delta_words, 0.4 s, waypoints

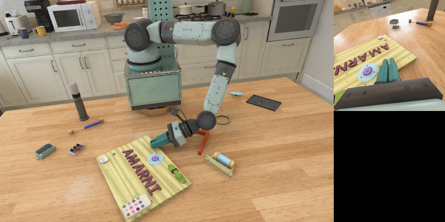R -85 543 609, -92 38 -12, -12 0 99, 6. Camera 575, -4 54 84, 100 7 0

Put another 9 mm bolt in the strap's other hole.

R right 2 up 13 near 3 tipnear 2 cw 1 tipright 2 close 6
